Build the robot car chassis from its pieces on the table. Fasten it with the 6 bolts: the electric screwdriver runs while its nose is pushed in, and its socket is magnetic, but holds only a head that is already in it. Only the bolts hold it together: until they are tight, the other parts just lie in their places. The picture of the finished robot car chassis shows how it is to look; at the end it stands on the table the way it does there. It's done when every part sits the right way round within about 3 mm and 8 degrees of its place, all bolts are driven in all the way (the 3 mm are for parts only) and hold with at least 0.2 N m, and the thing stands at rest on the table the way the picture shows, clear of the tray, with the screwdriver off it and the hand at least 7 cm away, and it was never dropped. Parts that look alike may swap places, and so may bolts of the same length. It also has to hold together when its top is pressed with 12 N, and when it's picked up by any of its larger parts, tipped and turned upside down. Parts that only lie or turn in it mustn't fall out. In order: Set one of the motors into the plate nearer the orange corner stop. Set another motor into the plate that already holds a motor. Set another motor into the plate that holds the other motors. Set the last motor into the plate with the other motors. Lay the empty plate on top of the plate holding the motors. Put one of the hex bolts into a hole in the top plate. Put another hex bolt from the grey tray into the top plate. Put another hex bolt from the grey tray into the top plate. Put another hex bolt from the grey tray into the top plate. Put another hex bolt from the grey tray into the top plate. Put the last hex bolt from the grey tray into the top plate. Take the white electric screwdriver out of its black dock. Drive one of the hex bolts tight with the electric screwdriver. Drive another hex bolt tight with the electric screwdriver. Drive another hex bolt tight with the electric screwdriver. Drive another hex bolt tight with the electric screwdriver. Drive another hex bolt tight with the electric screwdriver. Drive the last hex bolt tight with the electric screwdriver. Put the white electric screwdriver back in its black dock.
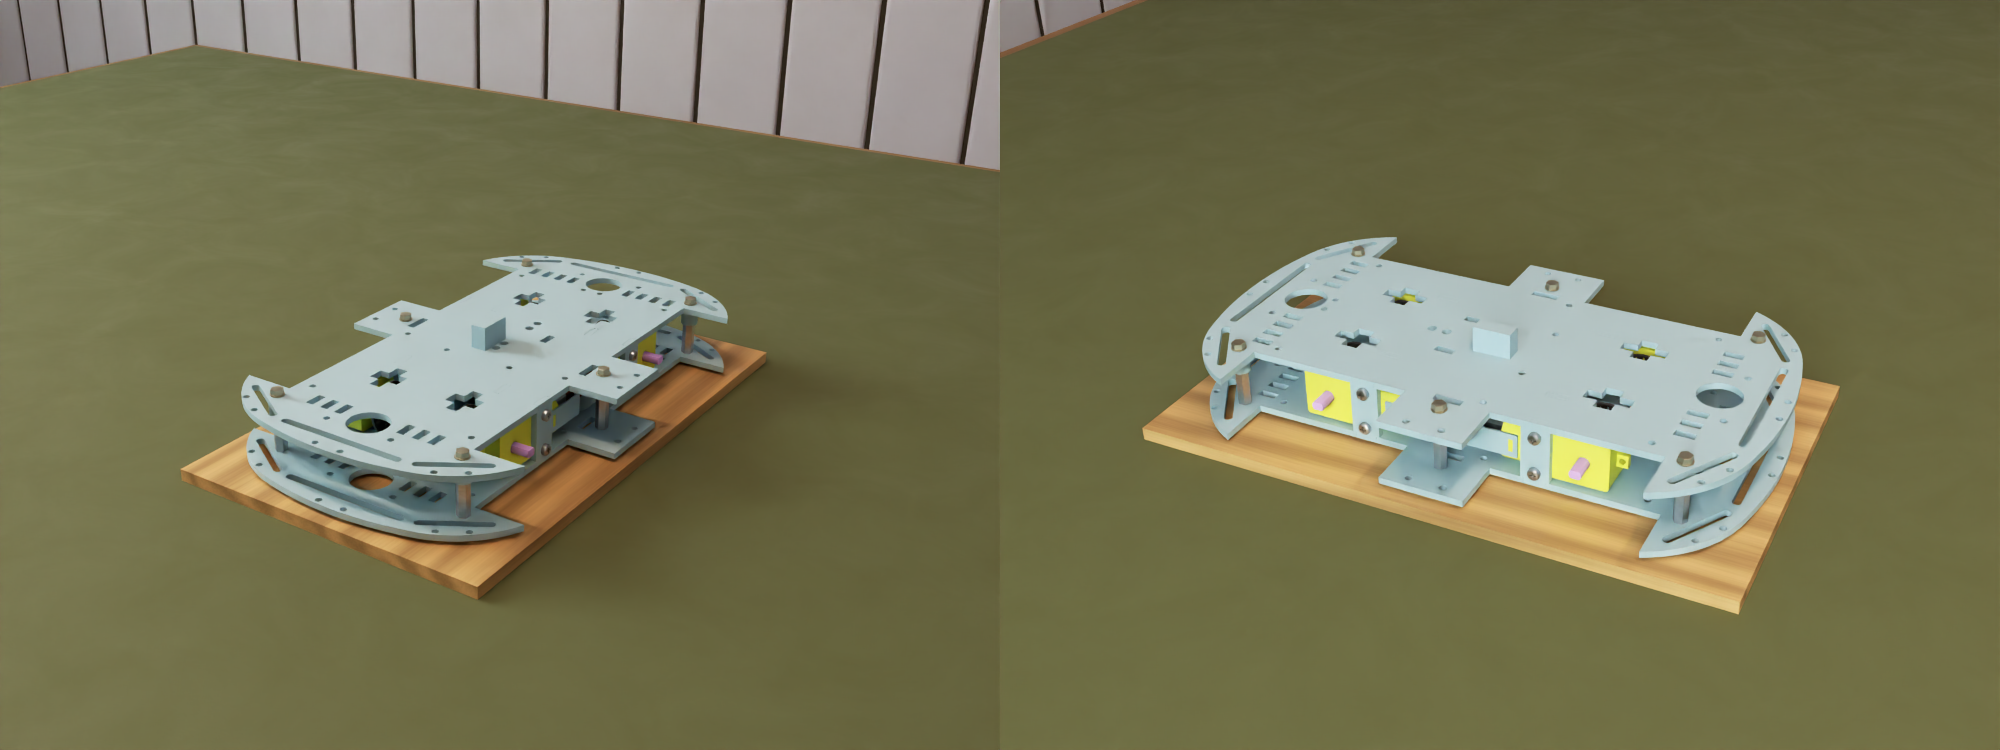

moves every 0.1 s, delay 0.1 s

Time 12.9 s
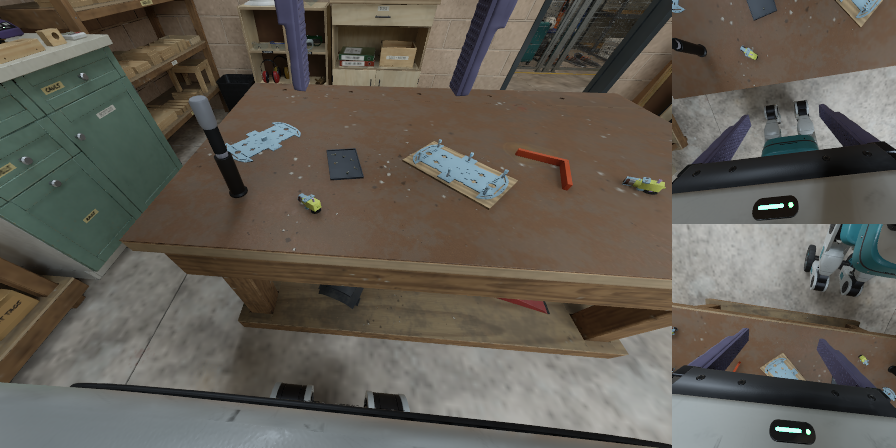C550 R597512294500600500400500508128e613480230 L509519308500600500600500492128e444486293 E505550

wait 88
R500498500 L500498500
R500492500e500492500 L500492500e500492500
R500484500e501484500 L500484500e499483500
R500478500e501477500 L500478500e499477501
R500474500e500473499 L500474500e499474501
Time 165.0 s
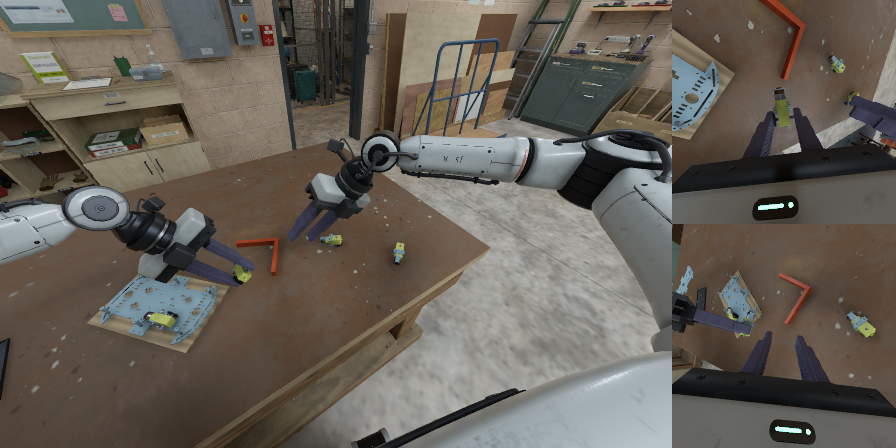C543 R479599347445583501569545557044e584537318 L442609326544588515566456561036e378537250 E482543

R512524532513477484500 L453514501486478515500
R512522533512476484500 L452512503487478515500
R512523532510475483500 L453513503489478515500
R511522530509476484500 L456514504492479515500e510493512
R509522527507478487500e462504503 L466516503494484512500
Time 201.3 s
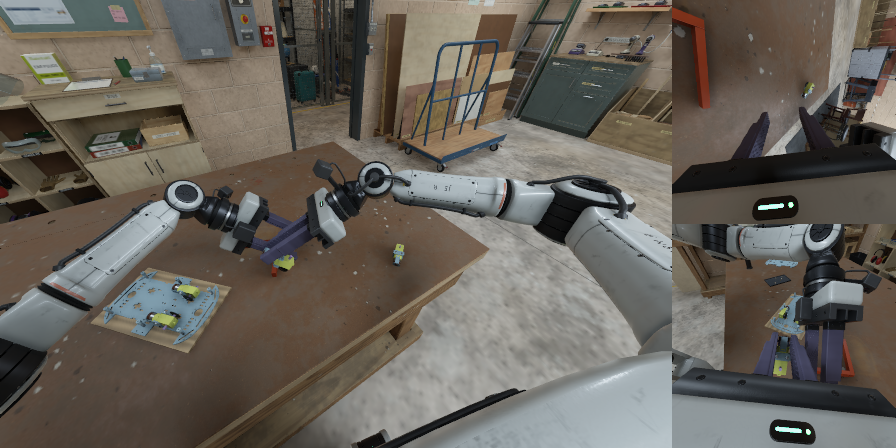C543 R462592327418554481492523597022e588550315 L476604346576564513557425533056e401567265 E482543

R502506506481522492500 L473477493500501501500e482487493
R502506506481523492500 L474478490501501501500
R502506506482523493500 L478481484502500502500
R501505506482523495500e498479502 L482482479504500503500
R502506506482524496500 L486486474505501504500
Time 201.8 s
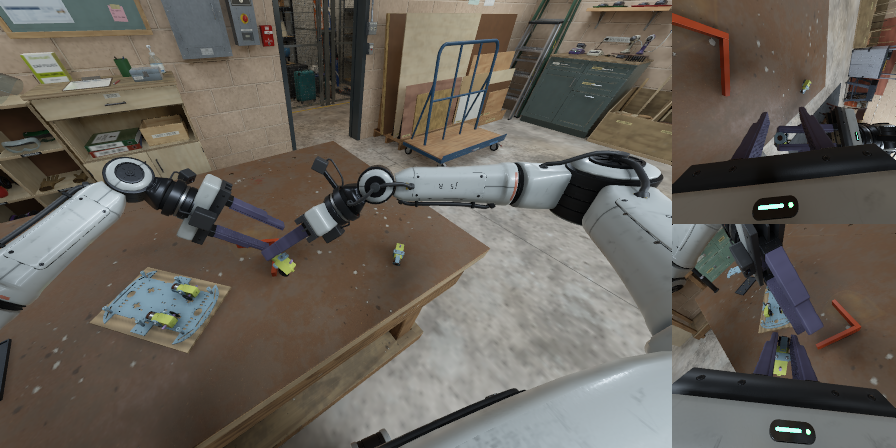C543 R463595331421562495536552577022e588541317 L462592339574566515559426531056e389561257 E482543

R503506506482525496500 L491489470505501504500
R502507506482524497500 L496494470505501505500
R502505505484523499500 L499495473505501504500
R502504504487520500500 L501497479503500503500
R501502503491514500500 L501498485502500502500
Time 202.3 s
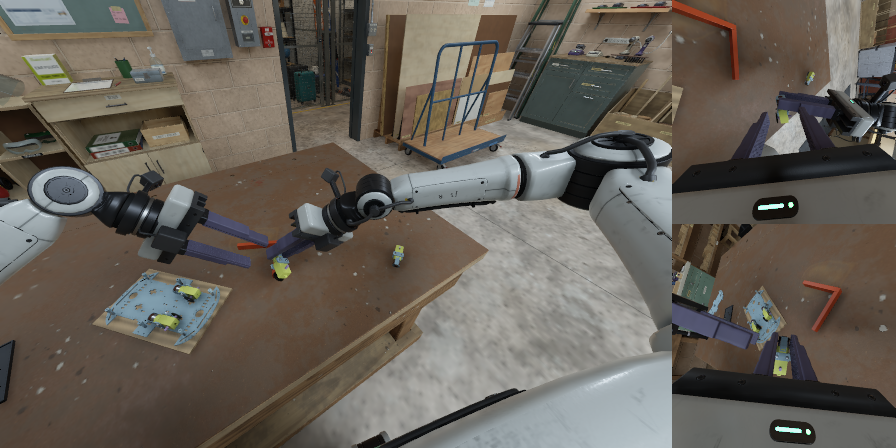C543 R464600334425566509564569534022e587537317 L459589324568570521566428523056e380562244 E482543

R501502503494508500500 L500499491
Re499498500
R500500500 L500500500500501500500e499501502
Re499499500 L500501500
Le499503502
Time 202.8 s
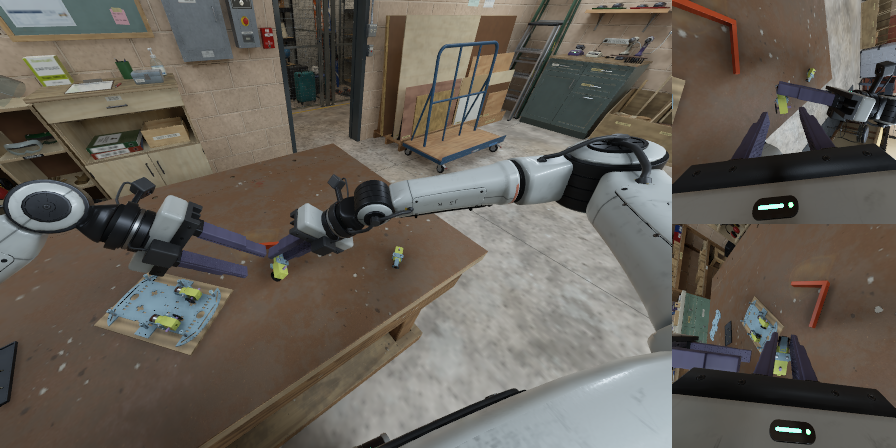C543 R465601334426566512567571522022e587537318 L459589321568570522567429522056e378561243 E482543

R500498500500500500500e499497500
hold
hold
hold
hold
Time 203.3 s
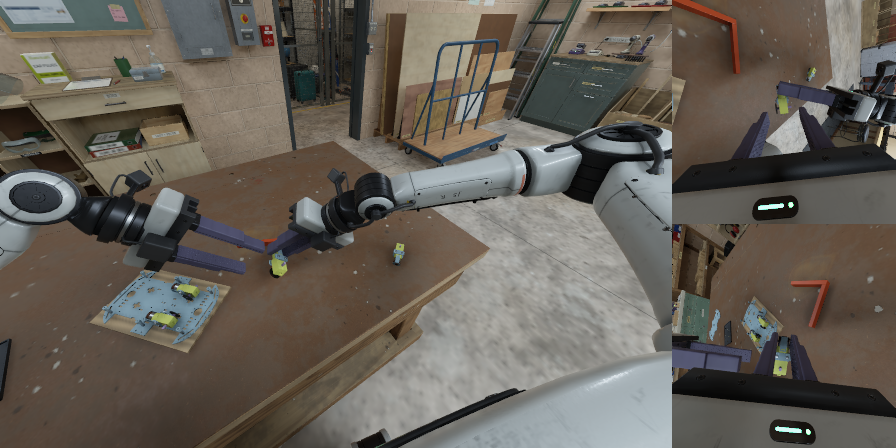C543 R465598334426566512567571522022e587534317 L459586321568570522567429522056e378560243 E482543

hold
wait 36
L501501501
L505506503
L511512505501499501500
L515516505
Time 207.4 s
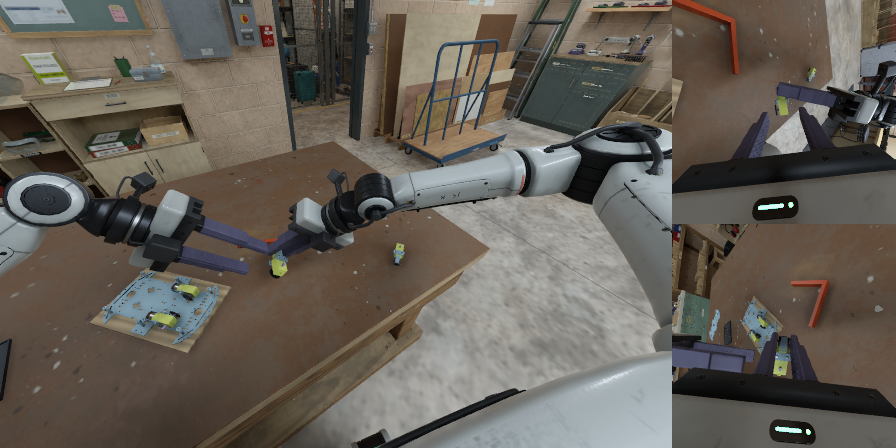C543 R465598334426566512567571522022e587535317 L461589322567571523567429522056e379561244 E482543

L517517505
L514516505
L512513504501500500500
L510510503
L508508502500500500460
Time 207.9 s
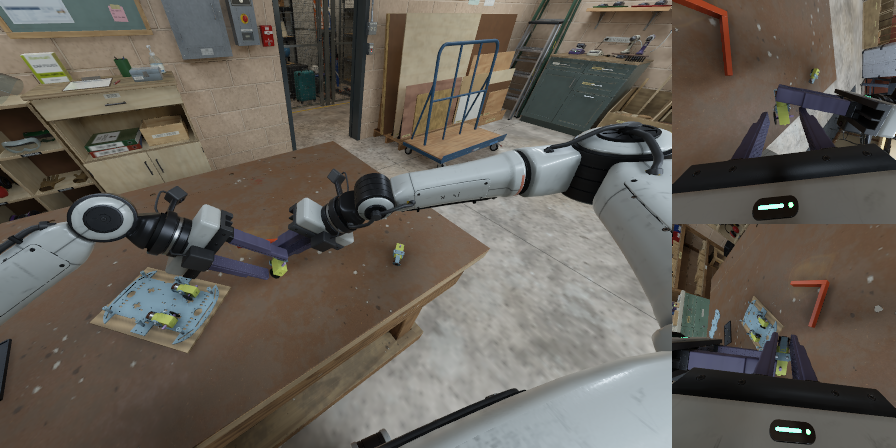C543 R465598334426566512567571522022e587535317 L469597324567571523567429521056e383565248 E482543

L504505501500500500460
L501502501500500500460
hold
L500500500500500500463
hold
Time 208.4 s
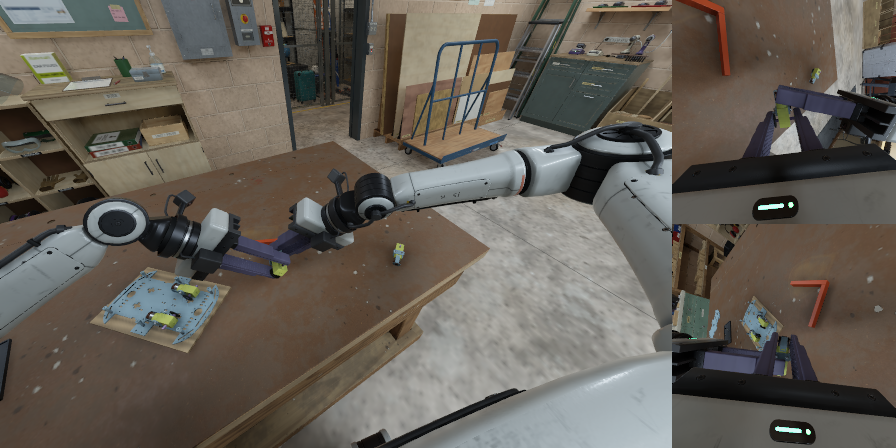C543 R465598335426566512567571522022e587535317 L470599325567571523567429521036e384566248 E482543

R499500500500500500522
hold
R500500500
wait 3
R501499500 L498501500
R506495499 L491506500502501501500
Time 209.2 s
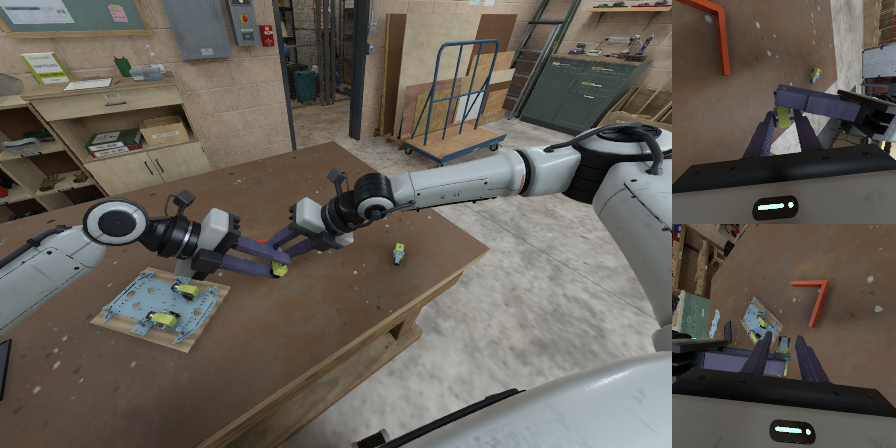C543 R465598335426566512567571522044e587535317 L470599325567571523567429521036e384566248 E482543

R512490499 L480511500504504503500
R522485499499501499500 L468513498508511508500
R531485500498501497500 L458513496512518514500
R538494504496503493500 L454510496513522517500
R541504508493505489500e518490489 L454508496513524517500
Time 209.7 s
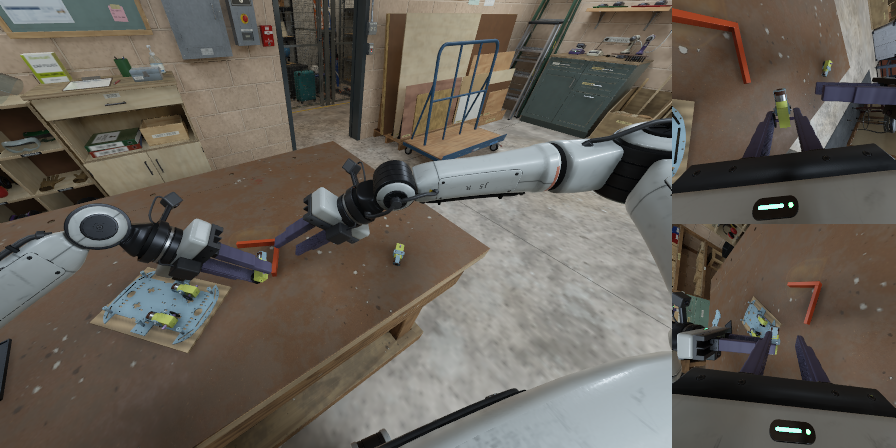C543 R476592335429569512570569520044e598531312 L454605324560577521579439496036e380564243 E482543

R541512510492506487500 L454507496513525516500
R541516511492506487500 L455506496512525516500
R541518512493507486500 L456508496511526516500
R540518512493507486500 L456509496510527516500
R540517512493508486500 L454510496509527515500
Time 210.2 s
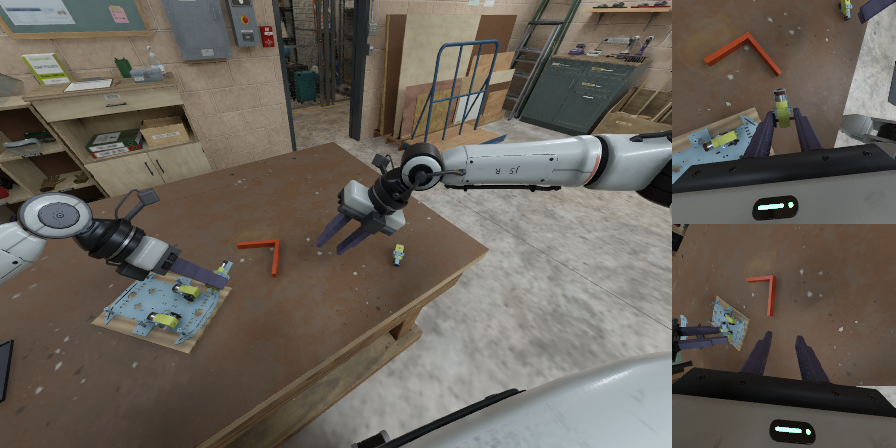C543 R497600340446584509584553503044e603530308 L431609322545588515580468450036e377561241 E482543

R540517513494508486500e500495499 L454510496507528515500
R541517513495508486500 L454508495506529515500e496490500
R543516513495508486500 L454506495505529514500
R542516513495508485500 L454506496504529513500
R540516513496508485500 L455507496503530513500
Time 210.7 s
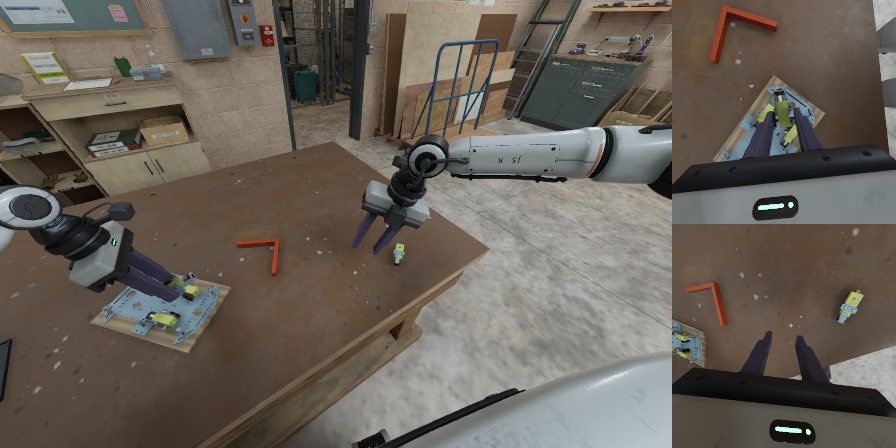C543 R522609348474596504595527483044e603528308 L403614319524597507541497409036e375555240 E482543

R538516512497508486500 L454507495502530513500
R536515511497508487500 L456508495501529512500
R528516509498506490500 L461511496500526510500
R519517507499504493500e494501504 L468515497499521508500
R512518505500503496500 L479518498499514506500
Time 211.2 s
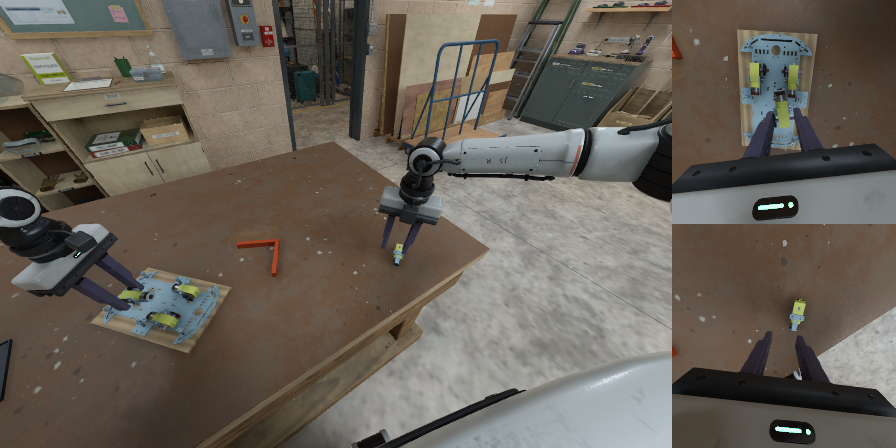C543 R541618353496600500595503469044e600529310 L379619316506600501489502401036e375553240 E482543

R507517503500501497500 L489518498499508503500
R505516501 L494518499500505502500
R502512500 L497517500
R500507499500501500500 L499510500
R500502500
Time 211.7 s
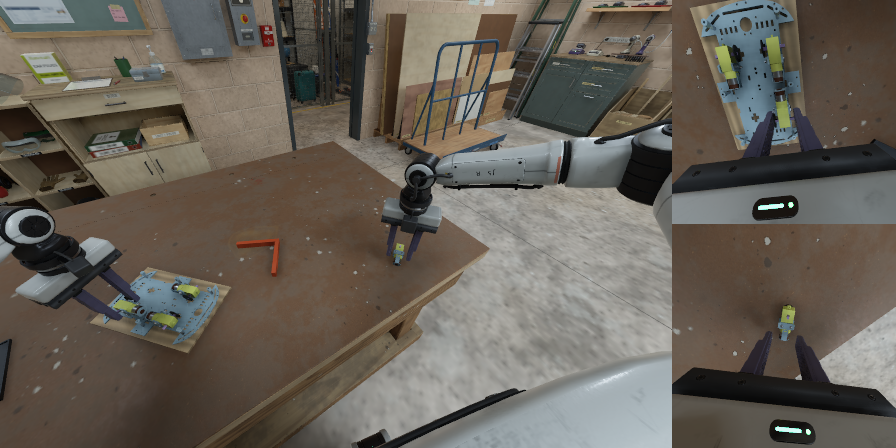C543 R544626354500600500595500467044e599531311 L374629316501600500476500403036e376556241 E482543

hold
hold
hold
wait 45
L500502500500501499500
L499503499501501499500
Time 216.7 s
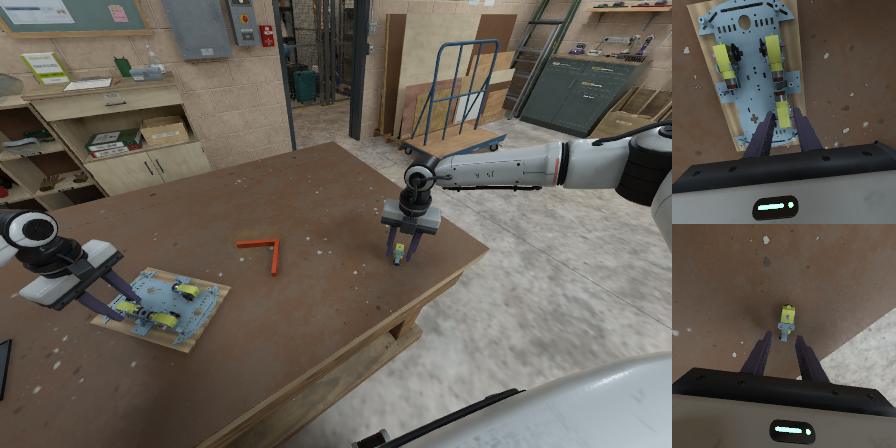C543 R544626354500600500594500467044e599531311 L374629316501600500476500403036e376556240 E482543

L499503499502501499500
L499502500503500500500
hold
hold
L501500499
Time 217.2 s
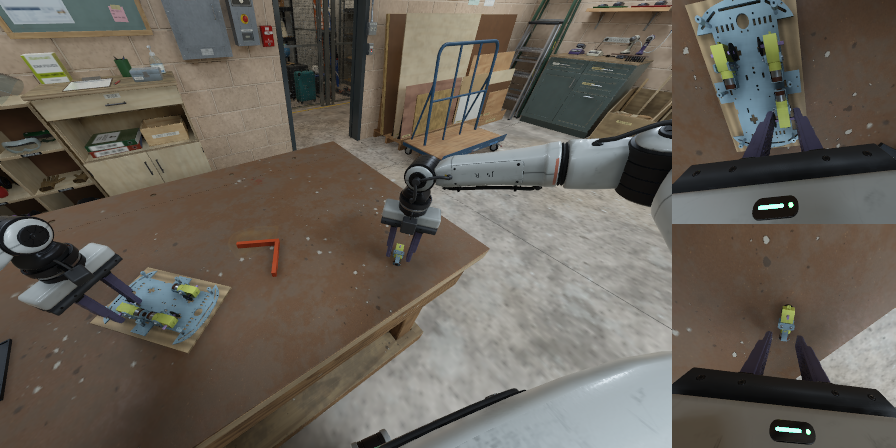C543 R544626354500600500594500467044e599531311 L374630316502600503476504403036e375557238 E482543

L503500499
L503501499
L502500500
L500500500
L498500501
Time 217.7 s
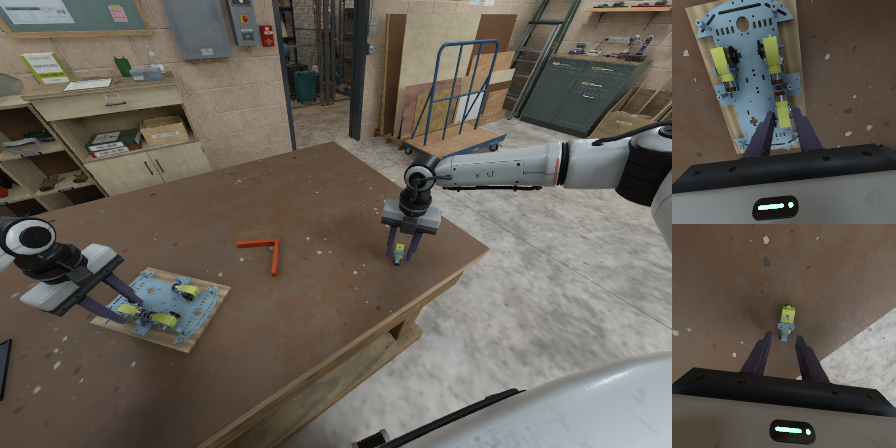C543 R544626354500600500594500467044e599531311 L375630315502600503476503403036e375557238 E482543

L497501501
L497500501
L499501501
L501501501500500500500
L502501502
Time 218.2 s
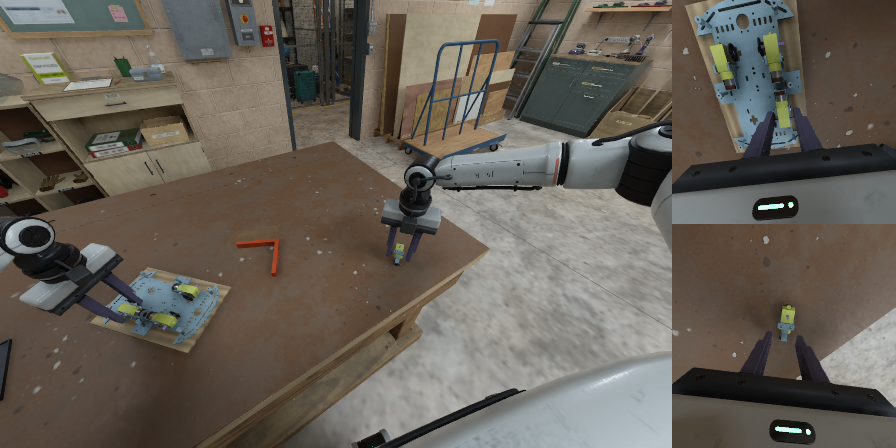C543 R544626354500600500594500467044e599531311 L374630316502600503476503403036e375557239 E482543

L503501502499500500500
L502501502498500500500
L500501502498501500500
L501502502498500500500
L502501501
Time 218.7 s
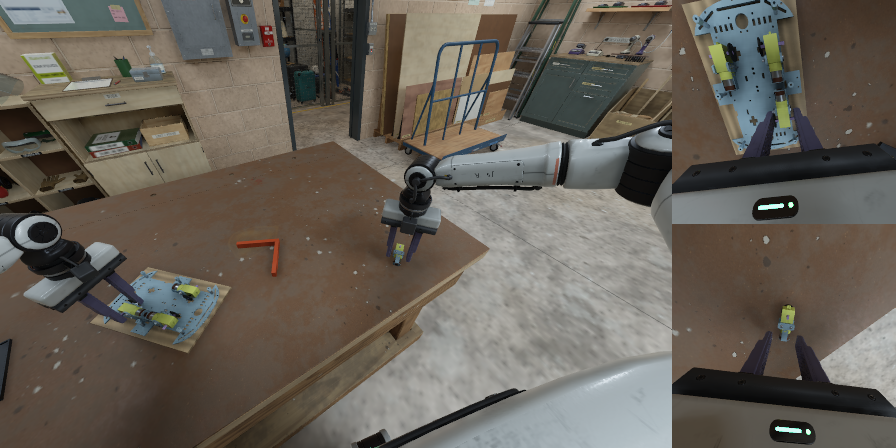C543 R544626354500600500594500467044e599531311 L374631316501600499476499403036e376557242 E482543

L501500501500500500500
L500500502
hold
L500500502
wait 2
Le509525499
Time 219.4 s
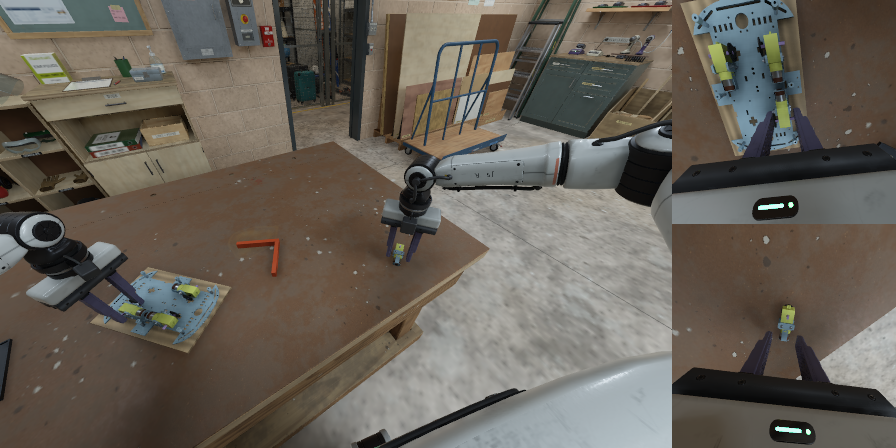C543 R544626354500600500594500467044e599531311 L374631316501600498475498403036e377557242 E482543

hold
hold
hold
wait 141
R500501500
R500506500
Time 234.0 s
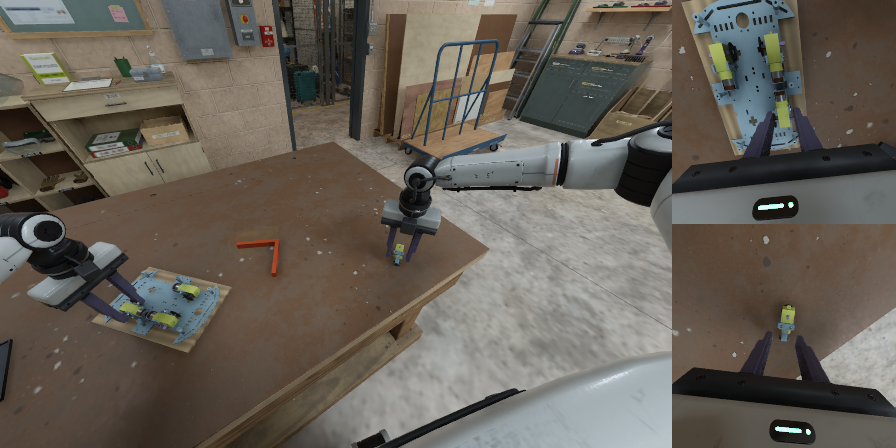C543 R544627354500600500594500467044e599531311 L374631316501600499476499403036e379564242 E482543

R500510500
R500512500
R500512500
R501512500500499500500
R501510500500499500460 L500500500500500500515
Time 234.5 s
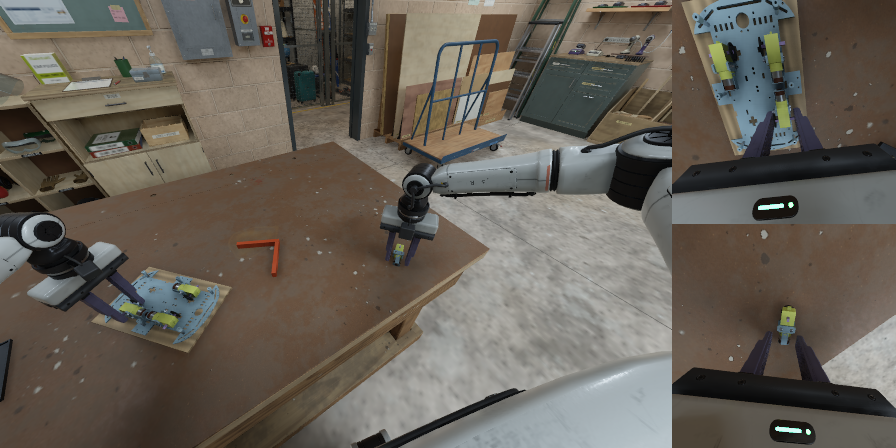C543 R544632354500600500594500467044e597534312 L374631316501600499476499403036e379564242 E482543

R501506500501500500460 L500500500500500500514
R500502499500500500460
R500500500500500500500
R500500500500500500473
hold
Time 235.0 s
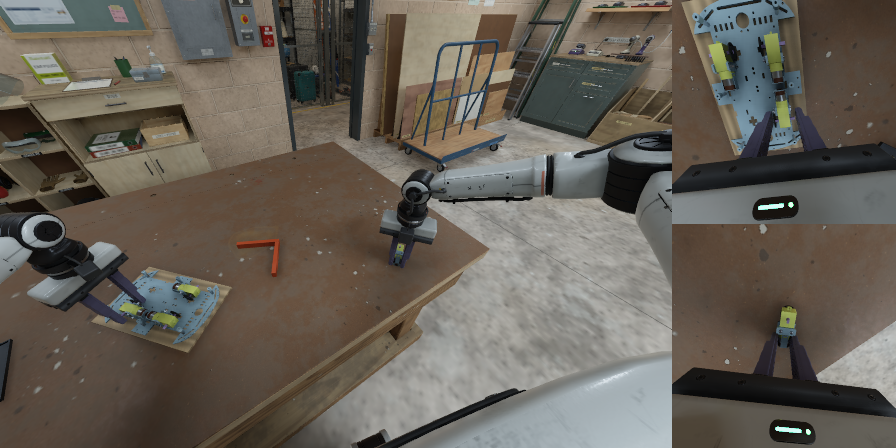C543 R544635354500600500595500467022e597535312 L374631316501600499476499403050e379564242 E482543

R500497500 L500498500
R500489499 L500489500
R498479498500499501500 L501479501500500500506
R490471495498497503500 L505472501501502499500
R481468491496495505500 L512470501501505497500
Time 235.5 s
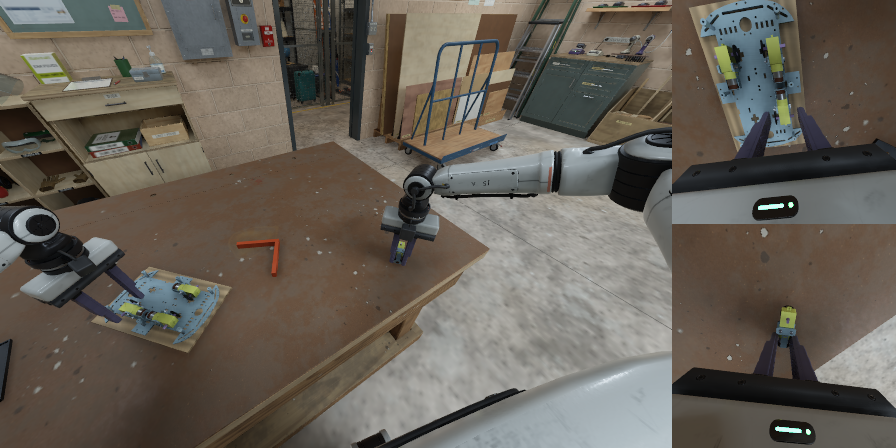C543 R544630354500600500595500468022e599533311 L375627316501600499476499403050e379562242 E482543

R469474486495492508500e495491502 L527474503503510493500
R460483482494489510500 L542479505505514489500
R456486481494488511500 L548482506506516488500
R455487480494488513500 L550483506507517488500
R456488480494488514500 L551483507508517488500
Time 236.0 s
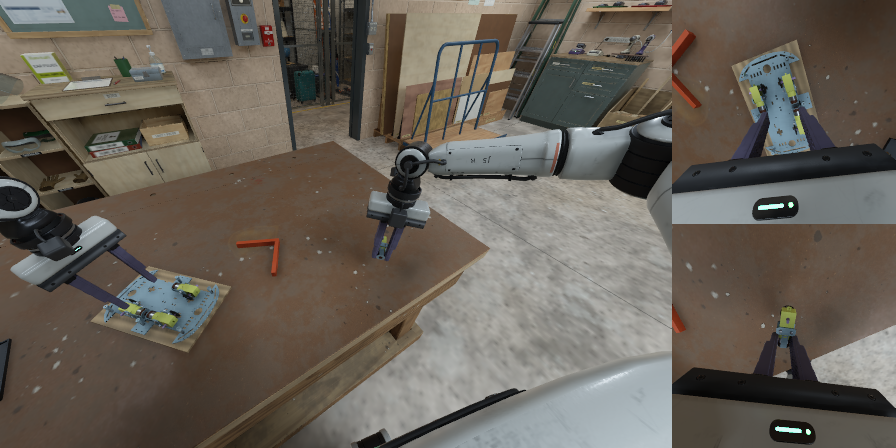C543 R524616345483598488598515486022e595530313 L394611319518598506454514412056e378561241 E482543

R457487480495488514500 L550483508508517488500e504502504
R458487480495489514500 L549482508509516488500
R457488480496489514500 L549481508510516488500
R457487480497489514500 L549480508511516489500
R457486481497489515500 L548479509512515489500
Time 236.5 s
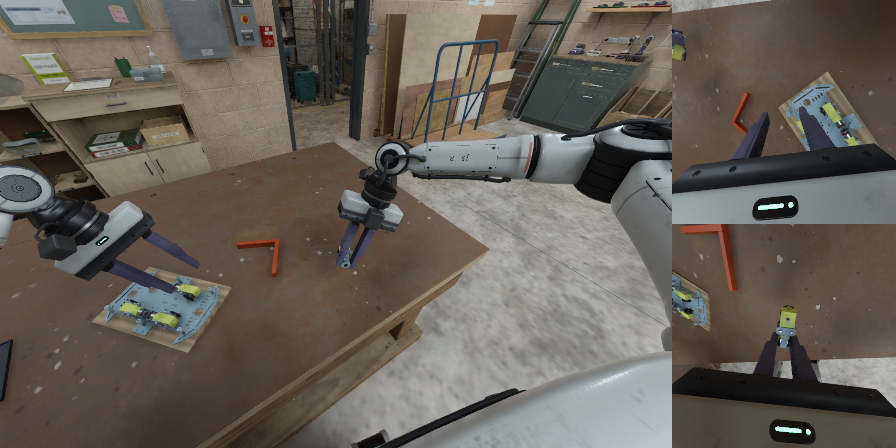C543 R499610333463589473592540505022e589535317 L422602323542590513435540435056e381564244 E482543

R456486482497490515500 L548479508513514489500
R456487482498491515500 L547480507514514490500
R459487482498491515500 L547481507514513491500
R465487484499492514500 L543483506513511491500
R473490488499495511500e490507503 L533486504510509493500
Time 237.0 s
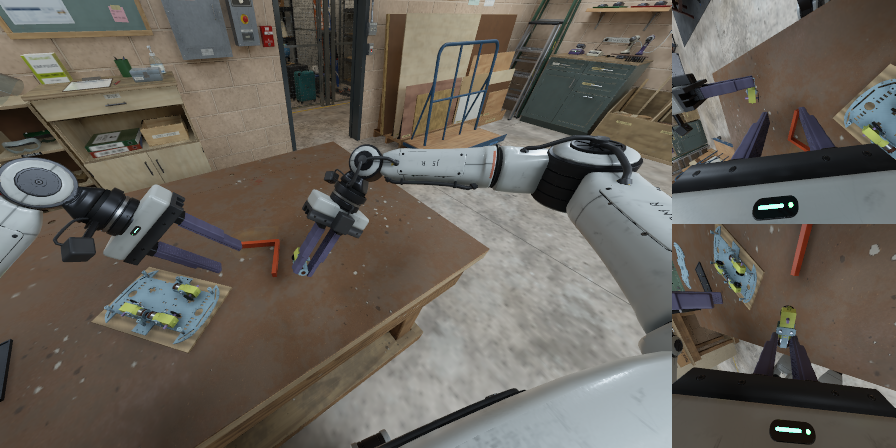C543 R478603324448576462577562518022e581540319 L446592327560578520431563464056e385569248 E482543

R481493493499497507500 L521490502507506496500e504503504
R491496497 L510495501
R498499499501500501500 L503498500501501499500
R501502499500500501500 L501501500500500499500
hold
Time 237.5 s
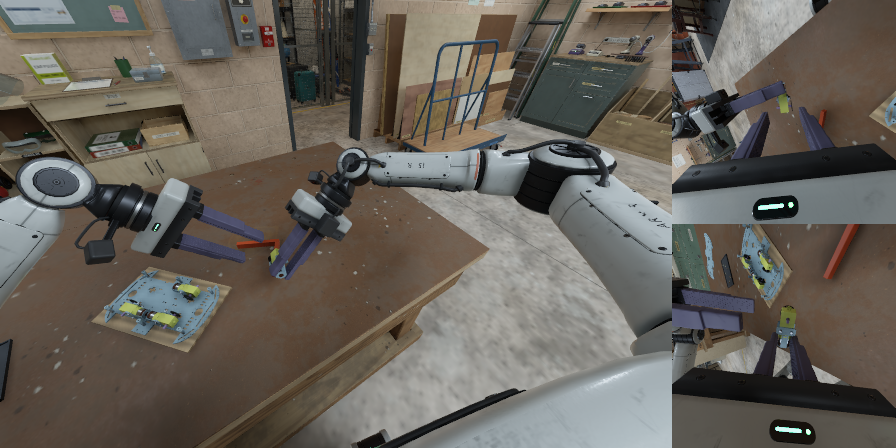C543 R469599320441569458568570522022e578542320 L457587328567571522433571478056e387570249 E482543

R500500501500500500500
hold
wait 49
L501501500
L505506501
L511512502500500501500
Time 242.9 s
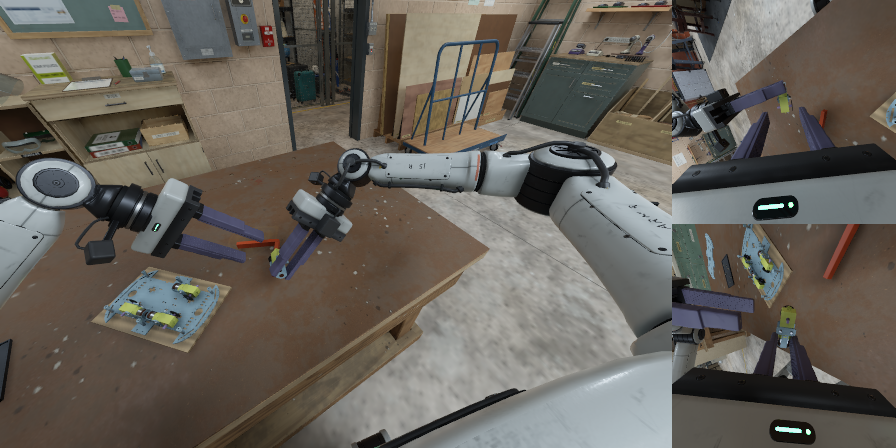C543 R469599320441569458567571522022e578542320 L457587328567571522433571478056e387571249 E482543

L516516503500499501500
L518518504500499501500
L516516504
L512513503
L510511503
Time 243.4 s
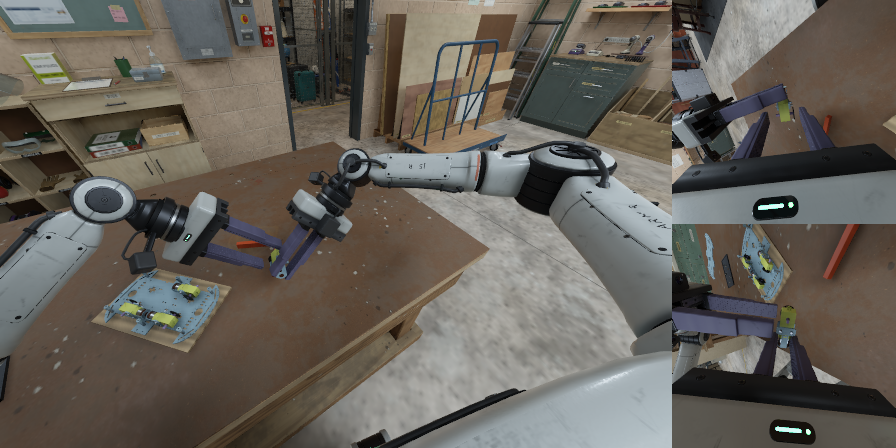C543 R469599320441569458567571522022e578542320 L465596330566572522432570477056e392575251 E482543

L508509503500500500460
L504506502500500500460
L502502501500500500460
hold
L500499500500500500460
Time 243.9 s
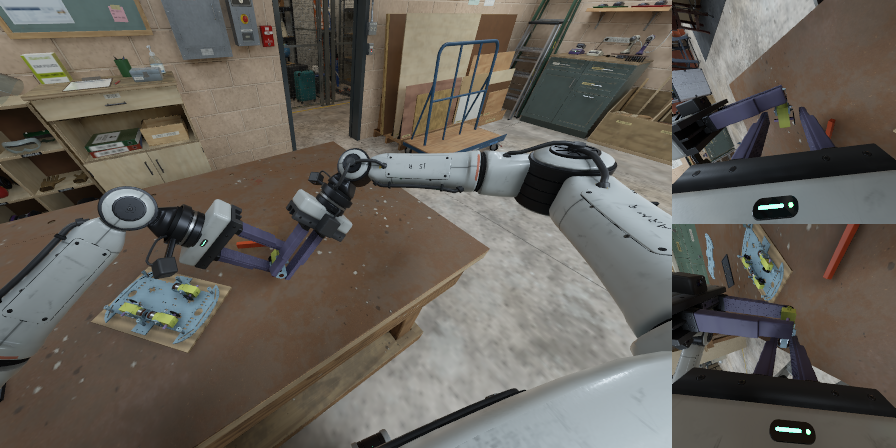C543 R469599320441569458567571522022e578542320 L468599331566572522432570477039e393576252 E482543

L500499500501500500490
R500500500500500500522 L500499500501500500490
L500500500500500500490
L500500500
hold
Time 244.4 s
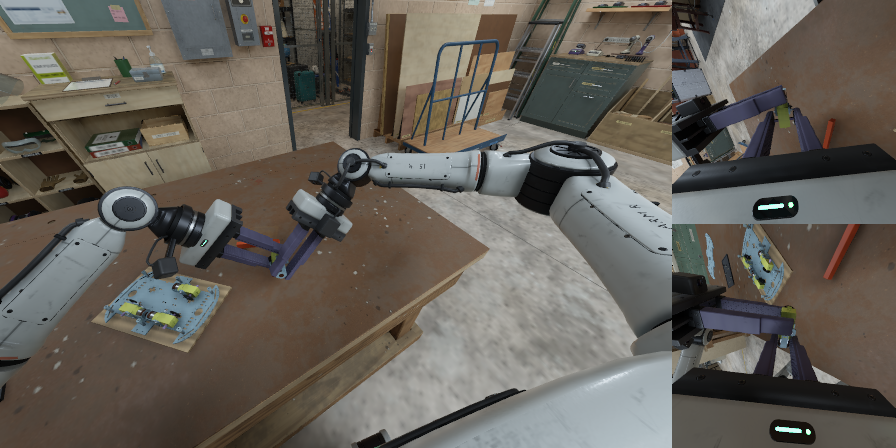C543 R469599320441569458567571522037e578542320 L468599331566572523432570478036e393576252 E482543

hold
hold
R501499500 L498501499
R505495503 L492505496499499500500
R509490506 L484510494498498501500
R515485509501500499500 L470513497494494504500
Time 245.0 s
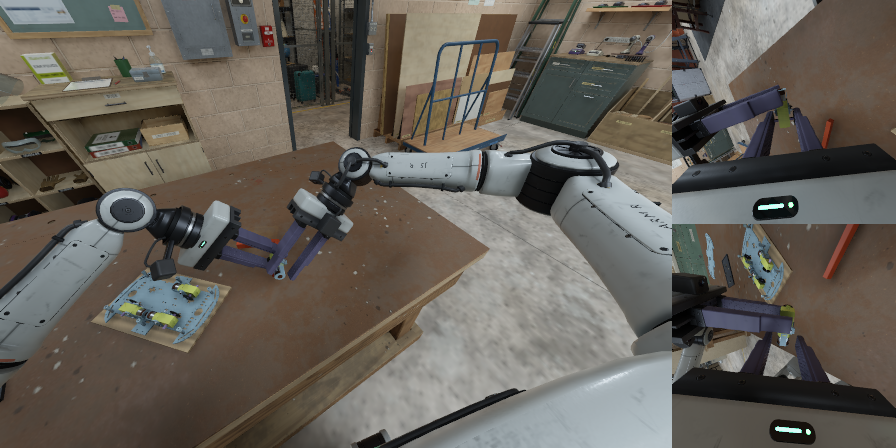C543 R471598321441569458567571522044e579541320 L466601330566572523432569476036e391577249 E482543

R522483511502500497500 L458512501489490507500
R530488508505500493500 L451511502486488508500
R537497503508500488500 L449510502486487509500
R540505500510500485500 L448509504487486510500
R541510499511500484500 L449509504488485510500
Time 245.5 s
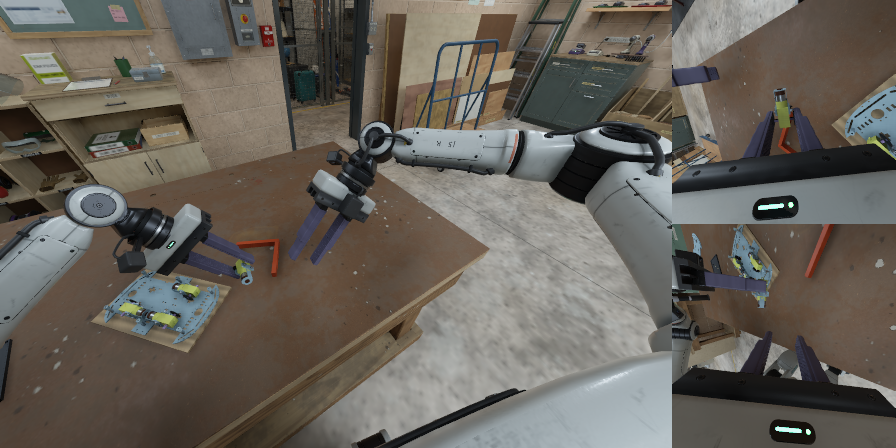C543 R486593325451580465576559528044e589532317 L441607331551584517432552448036e387570250 E482543

R541513498512499483500 L450510503488485510500
R541512497512499482500 L450510503489485511500
R541512497512500482500 L450509504490484511500
R541512497512500483500 L450508504491484512500
R537509497510500485500 L450507504492484512500
